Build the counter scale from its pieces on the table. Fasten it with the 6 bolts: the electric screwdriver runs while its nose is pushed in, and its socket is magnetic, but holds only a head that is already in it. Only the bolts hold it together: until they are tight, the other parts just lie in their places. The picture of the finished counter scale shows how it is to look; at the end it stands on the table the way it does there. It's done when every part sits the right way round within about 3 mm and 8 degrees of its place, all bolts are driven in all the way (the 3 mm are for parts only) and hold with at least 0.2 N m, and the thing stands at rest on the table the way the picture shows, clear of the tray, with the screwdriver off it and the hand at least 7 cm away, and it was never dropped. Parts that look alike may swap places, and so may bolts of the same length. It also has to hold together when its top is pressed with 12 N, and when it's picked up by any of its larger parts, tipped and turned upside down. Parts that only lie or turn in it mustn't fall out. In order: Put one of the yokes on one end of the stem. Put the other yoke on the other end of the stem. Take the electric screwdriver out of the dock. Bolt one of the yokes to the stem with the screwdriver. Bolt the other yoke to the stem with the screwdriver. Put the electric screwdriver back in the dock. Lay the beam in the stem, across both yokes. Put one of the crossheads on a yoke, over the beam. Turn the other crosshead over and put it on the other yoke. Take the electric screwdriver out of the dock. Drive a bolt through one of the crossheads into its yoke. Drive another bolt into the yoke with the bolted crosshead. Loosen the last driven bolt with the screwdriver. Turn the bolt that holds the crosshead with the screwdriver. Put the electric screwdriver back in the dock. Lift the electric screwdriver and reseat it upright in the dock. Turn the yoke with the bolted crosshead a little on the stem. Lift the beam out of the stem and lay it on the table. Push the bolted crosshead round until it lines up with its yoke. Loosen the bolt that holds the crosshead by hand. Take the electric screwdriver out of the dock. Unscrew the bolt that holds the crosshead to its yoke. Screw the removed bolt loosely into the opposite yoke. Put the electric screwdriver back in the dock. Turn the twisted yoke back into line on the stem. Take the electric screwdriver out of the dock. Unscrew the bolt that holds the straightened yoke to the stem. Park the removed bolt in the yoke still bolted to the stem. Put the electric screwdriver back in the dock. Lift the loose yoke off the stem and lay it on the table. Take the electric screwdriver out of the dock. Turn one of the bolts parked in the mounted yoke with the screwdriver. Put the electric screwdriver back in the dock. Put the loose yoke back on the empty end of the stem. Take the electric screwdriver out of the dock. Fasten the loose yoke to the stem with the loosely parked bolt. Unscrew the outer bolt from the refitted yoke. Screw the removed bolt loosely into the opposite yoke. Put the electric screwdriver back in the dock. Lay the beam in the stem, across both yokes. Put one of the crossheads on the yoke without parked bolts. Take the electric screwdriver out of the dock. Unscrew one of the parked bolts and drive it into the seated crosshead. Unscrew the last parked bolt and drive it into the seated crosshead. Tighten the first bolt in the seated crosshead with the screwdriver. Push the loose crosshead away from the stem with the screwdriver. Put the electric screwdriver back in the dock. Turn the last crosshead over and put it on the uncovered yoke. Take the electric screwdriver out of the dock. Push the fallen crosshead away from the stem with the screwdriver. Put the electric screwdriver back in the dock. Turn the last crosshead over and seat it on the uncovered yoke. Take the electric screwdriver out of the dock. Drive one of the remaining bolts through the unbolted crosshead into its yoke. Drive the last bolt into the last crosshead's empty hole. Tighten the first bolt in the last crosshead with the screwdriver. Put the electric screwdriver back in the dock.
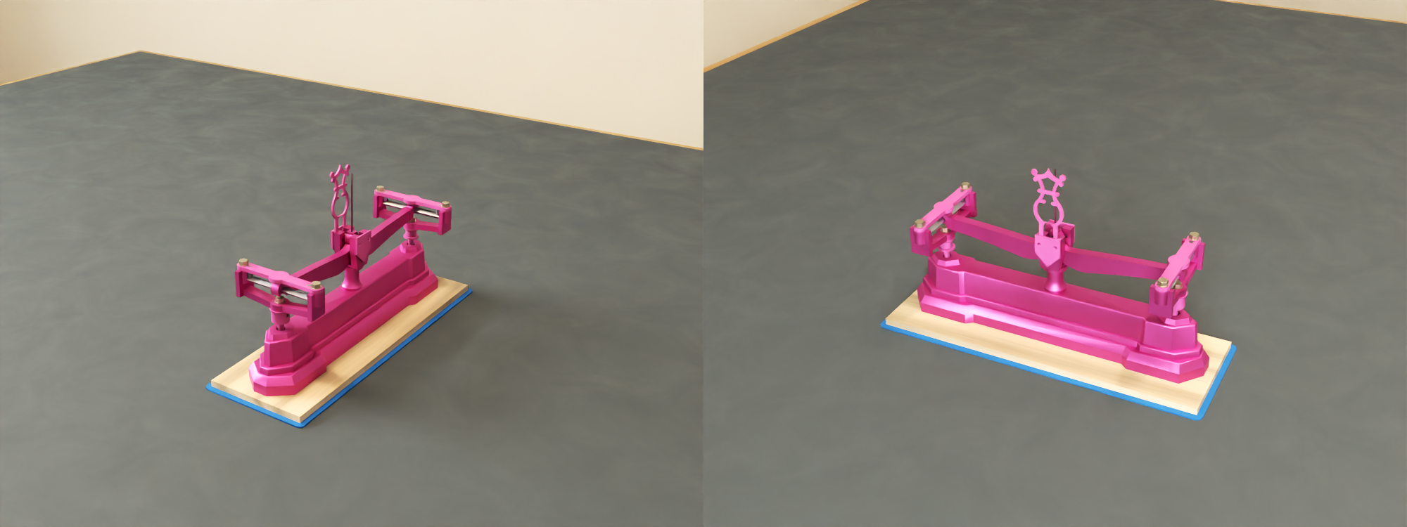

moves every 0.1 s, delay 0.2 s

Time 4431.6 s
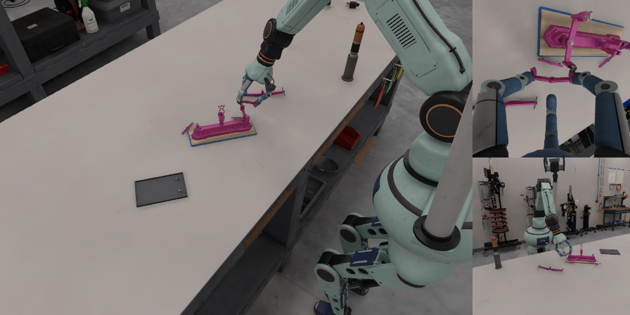C546 R506694502463593497408464514050t500460646i533521646m483510642e569572459

Rt499514496
Rt499514497
Rt499514497
Rt499514497
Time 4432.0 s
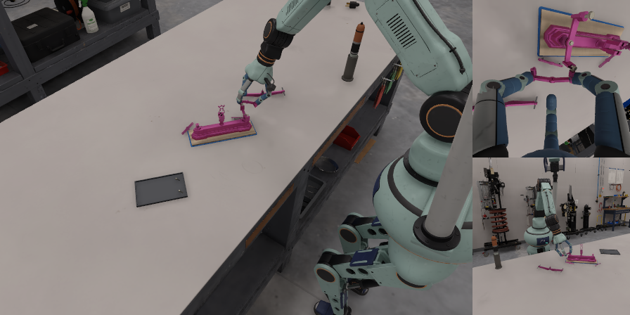C546 R506694502463593497408464514050t500460646i533521646m483510642e569572459

Rt499514497
Rt499514497
Rt499514496
Rt499514496
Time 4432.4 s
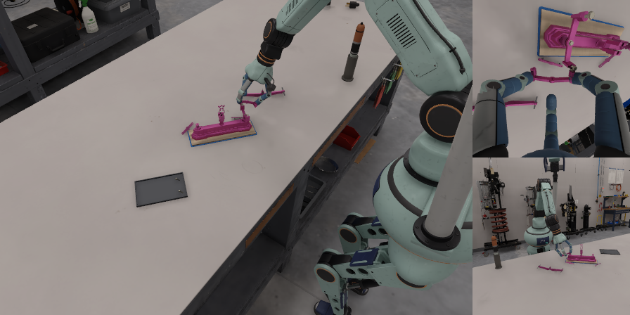C546 R506694502463593497408464514050t500460646i533521646m483510642e569572459

Rt499514496
Rt499514497
Rt499514497
Rt499514497
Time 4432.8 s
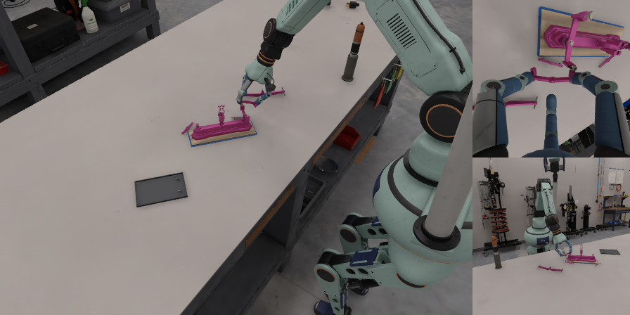C546 R506694502463593497408464514050t500460646i533521646m483510642e569572459

Rt499514497
Rt499514497
Rt499514496
R500500498499499501500t499514496
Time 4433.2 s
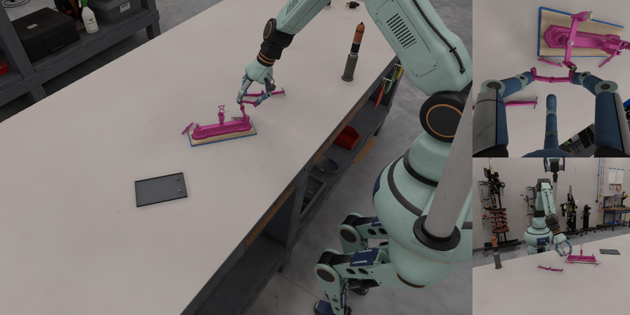C546 R506694502463593497408464514050t500460646i533521646m483510642e569572459

R500500498499499503500t499514496
R501501499499500503500t499514497
R501501499499500503500t499514497
R501501499499500504500t499514497
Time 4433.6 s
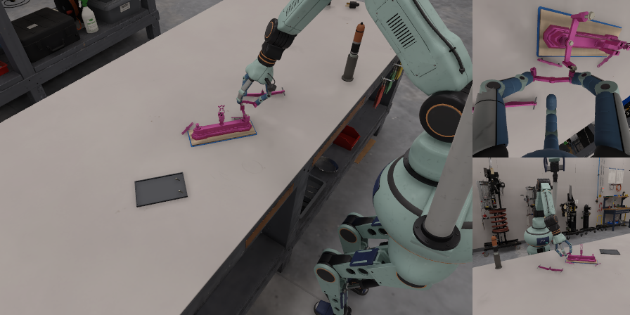C546 R506694502461592496409462514050t500460646i533521646m483510642e569572460

R500501499498500504500t499514497
Rt499514497
R500500499500499501500t499514497
R501500499500499501500t499514496
